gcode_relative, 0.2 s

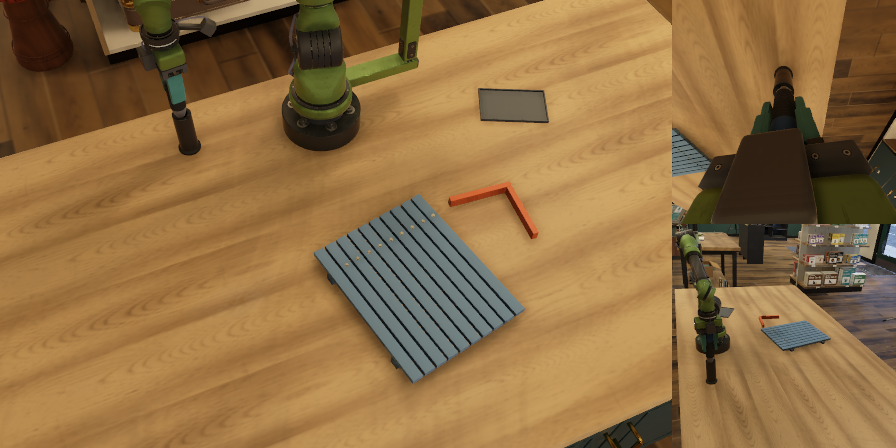R -44 -289 169, 0 -1 -100, -99 -11 0, 32. Camera 1026 -385 1171, -53 22 -82, 38 92 -1

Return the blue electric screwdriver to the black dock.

G91 G1 X-0.2 Y0.2 Z-4.4 A0.0 B0.0 C0.0 S0.0
